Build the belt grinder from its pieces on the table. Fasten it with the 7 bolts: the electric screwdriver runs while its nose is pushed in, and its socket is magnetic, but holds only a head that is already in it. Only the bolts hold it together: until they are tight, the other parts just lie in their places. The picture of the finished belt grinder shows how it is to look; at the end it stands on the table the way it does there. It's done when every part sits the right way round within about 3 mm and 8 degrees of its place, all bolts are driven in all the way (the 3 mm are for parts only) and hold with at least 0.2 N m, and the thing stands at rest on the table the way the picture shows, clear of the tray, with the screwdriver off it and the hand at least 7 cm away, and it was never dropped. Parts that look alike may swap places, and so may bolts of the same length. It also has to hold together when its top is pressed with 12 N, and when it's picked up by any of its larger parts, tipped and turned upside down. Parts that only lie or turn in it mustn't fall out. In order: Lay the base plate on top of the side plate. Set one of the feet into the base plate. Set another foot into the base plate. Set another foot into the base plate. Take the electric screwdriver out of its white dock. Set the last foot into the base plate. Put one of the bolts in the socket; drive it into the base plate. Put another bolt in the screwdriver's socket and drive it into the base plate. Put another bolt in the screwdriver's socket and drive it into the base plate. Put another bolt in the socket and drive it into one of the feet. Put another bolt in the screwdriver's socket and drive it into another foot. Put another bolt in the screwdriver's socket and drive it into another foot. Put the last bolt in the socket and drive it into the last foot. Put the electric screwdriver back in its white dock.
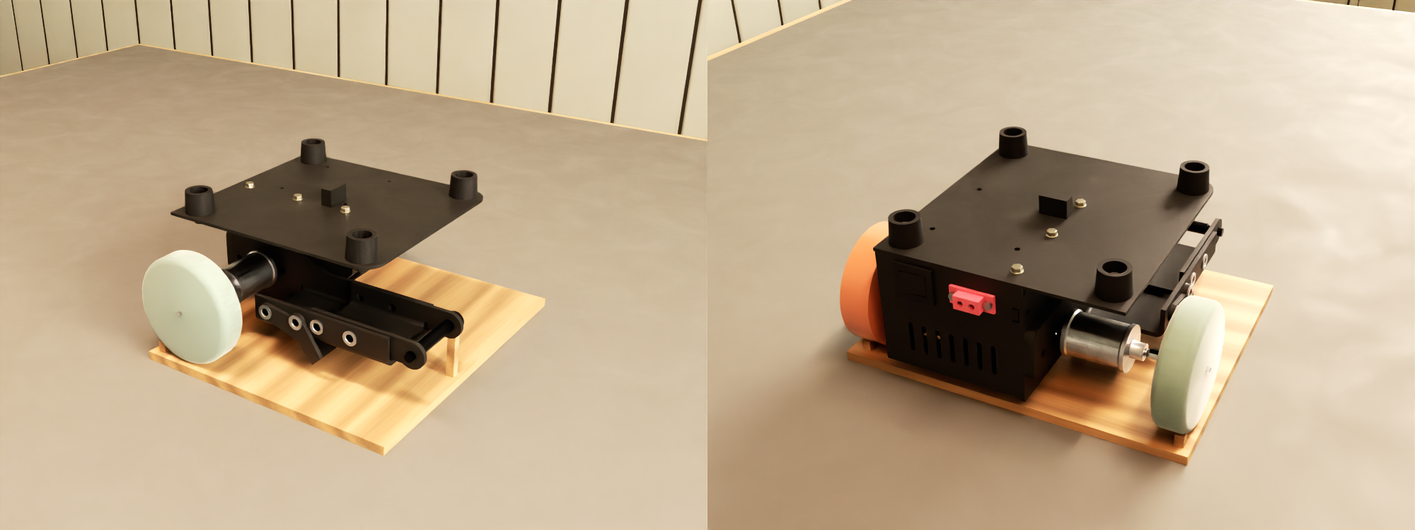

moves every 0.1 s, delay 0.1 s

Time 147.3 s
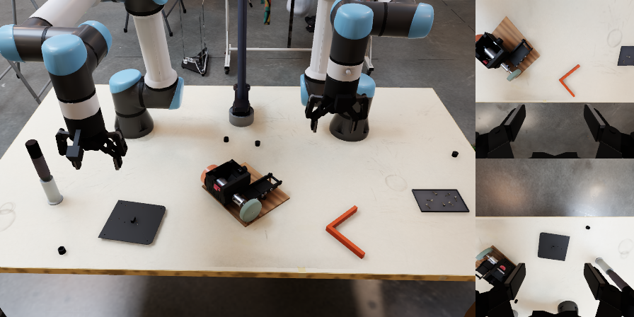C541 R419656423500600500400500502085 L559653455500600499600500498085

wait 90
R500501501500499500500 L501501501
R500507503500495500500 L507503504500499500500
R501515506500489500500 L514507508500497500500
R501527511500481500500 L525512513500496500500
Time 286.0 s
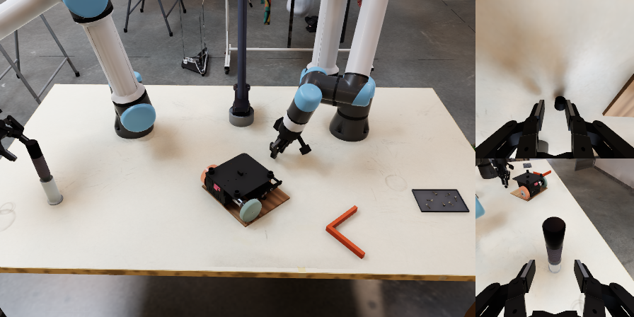C541 R342686475574564479473500404060 L535728525476594524428499430033

R506505498
R510509497499500499500
R514513497499500498500
R517515496
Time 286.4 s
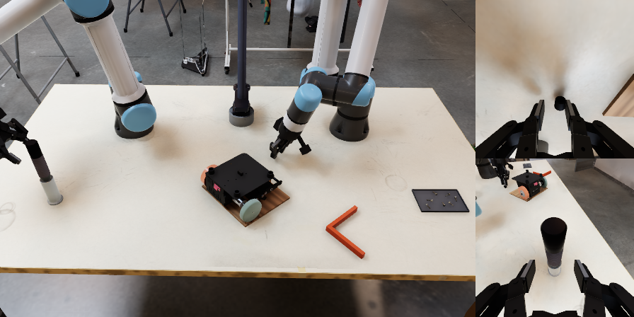C541 R345689475575563479473500404060 L535728525476594524428499430033

R516514496
R515512496
R513510496
R510508497
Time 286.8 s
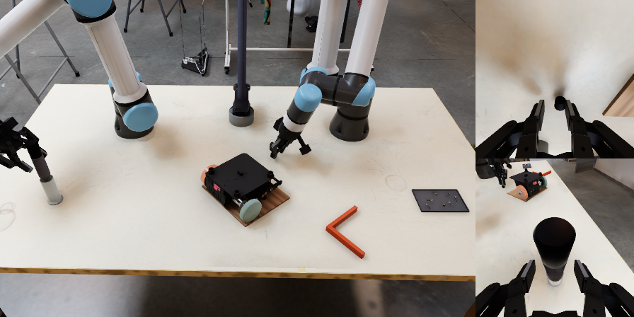C541 R352695473575562479473500404060 L535728525476594524428499430033

R507506498
R504503499
hold
hold
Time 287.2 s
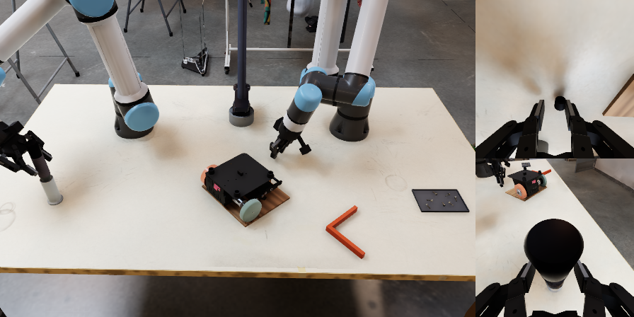C541 R355697472575563479473500404060 L535728525476594524428499430033

R500500500500500500460
R500500500500500500460
R500500500500500500460
R500500500500500500490
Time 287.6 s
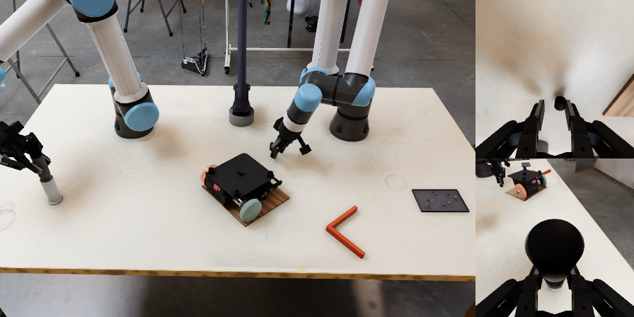C541 R355697472575563479473500404033 L535728525476594524428499430033

R500500500500500500490
R500500500500500500490
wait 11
R500497500
R500493500
R499485500
R499477500
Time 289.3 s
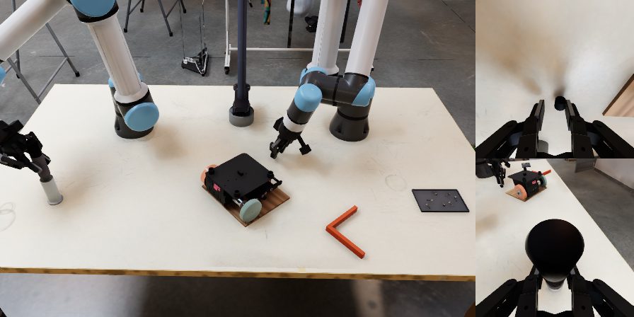C541 R355696472575563479473500404033 L535728525476594524428499430033

R499469500
R499463500
R499459501500500499500
R499459501
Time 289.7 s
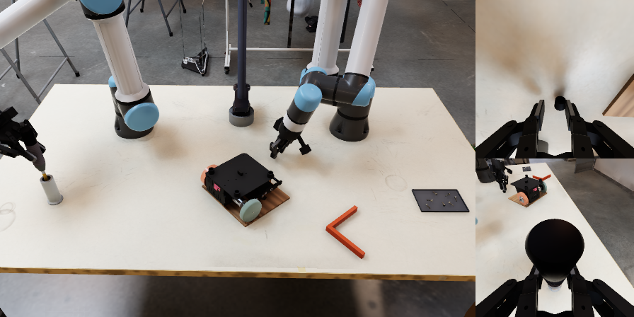C541 R354683472575563479472500404033 L535728525476594524428499430033

R499467500
R499479500
R499489500
hold
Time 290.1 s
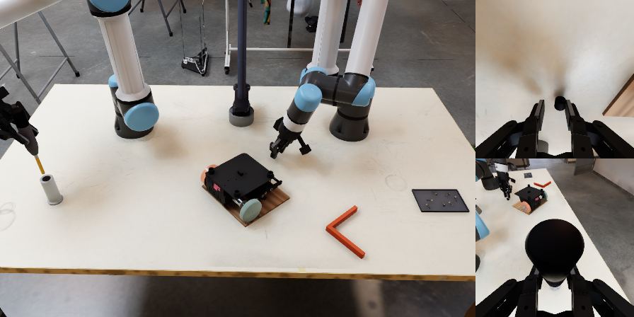C541 R354669472575563479472500404033 L535728525476594524428499430033

R500499500
hold
hold
hold
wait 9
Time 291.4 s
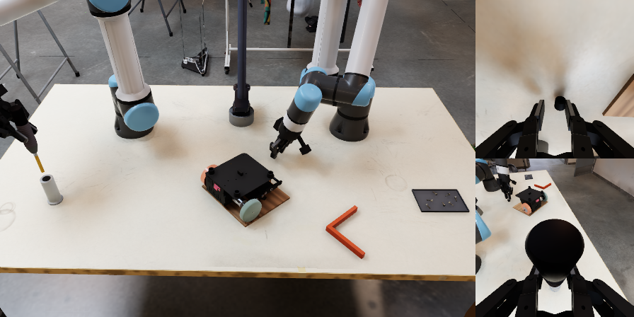C541 R354668472575562479472500404033 L535728525476594524428499430033

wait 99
L498500499501501500500
L496500498501502500500
L496500497500502500500
L496500497500502500500
L497500498
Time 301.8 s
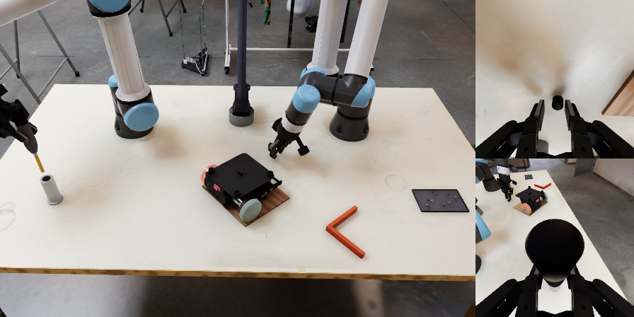C541 R354668472575562479473500404033 L533728524476594525427499432033

hold
L499500500
hold
hold
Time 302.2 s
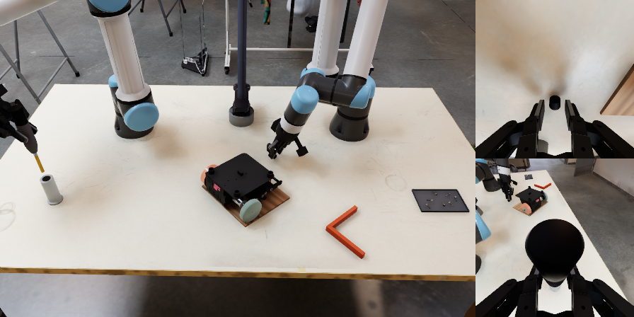C541 R354668472575562479472500404033 L532728523476594525426500433033

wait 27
L501502500
L501504500
L500505500
L500504500
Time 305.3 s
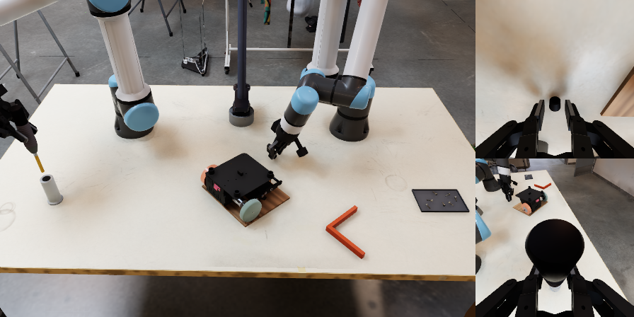C541 R354668472575562479472500404033 L533729523476594525426500433033

L500503500
L500503500
L500503500
L500502500
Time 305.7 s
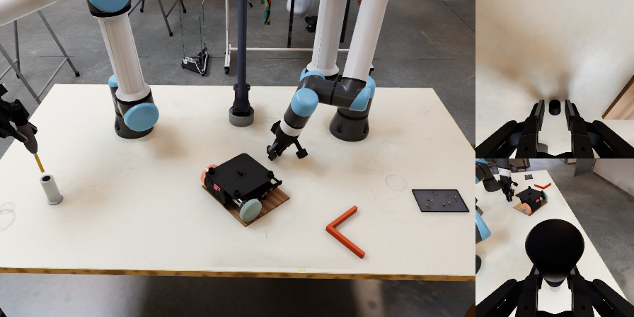C541 R354668472575562479472500404033 L533730523476594525426500433033

L500502500
L500503500
L500500500
hold
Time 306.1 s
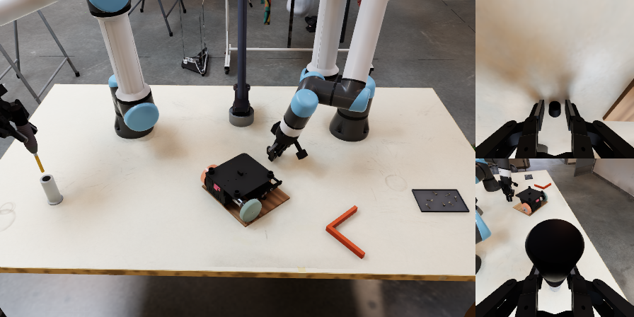C541 R354668472575562479472500404033 L532731523476594526426500433033

hold
hold
hold
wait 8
L500500500500500500467
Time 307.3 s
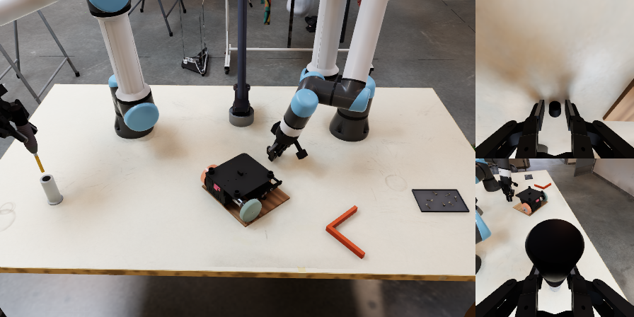C541 R354668472575562479472500404033 L533731523476594525426500433033

hold
hold
hold
hold
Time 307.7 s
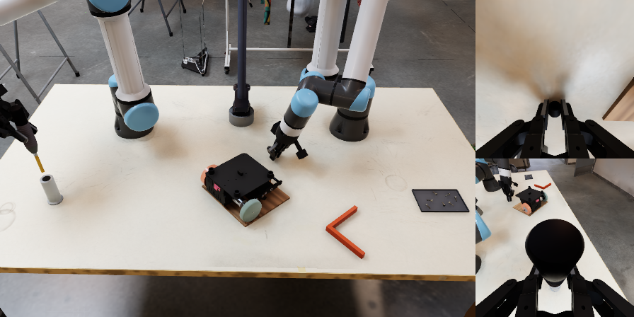C541 R354668472575562479472500404033 L533731523477594525426500433019

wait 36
L500498500
L500493500
L499483499498501501500
L497473498495502501500
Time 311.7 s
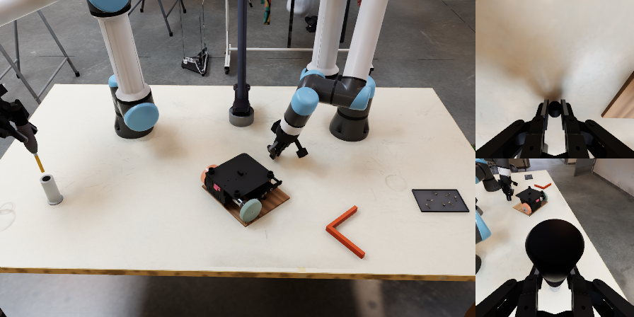C541 R354668472575562479473500404033 L533728523476594525426499433019

L495464496491504501500
L492457494486507502500
L490454492484508502500
L489452491482509502500
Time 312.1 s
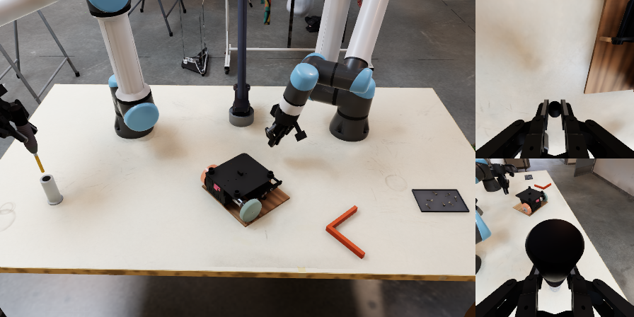C541 R354668472575562479472500404033 L530712521475596510421486440019

L488457491481509501500
L488463491480509501500
L488475491478510500500
L487488490477510499500
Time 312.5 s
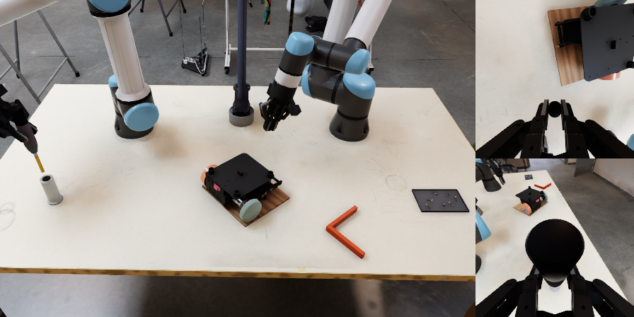C541 R354668472575562479473500404033 L525694517473595486414469458019

L486496489475510498500
L486499489475510498500
L486500489475510497500
L486501489474509496500
